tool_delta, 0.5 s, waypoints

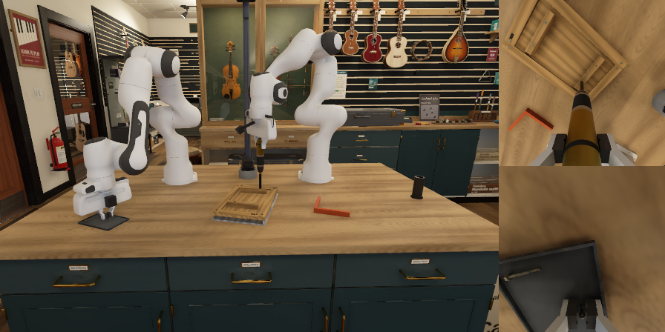R -534 446 967, 0 100 0, 56 0 83, 8. L 44 220 1149, -1 100 0, -42 0 91, 31. Camera 463, 0 26 97, 100 1 0

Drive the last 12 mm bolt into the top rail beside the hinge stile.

R500500501500500500501 L499500477500500492469
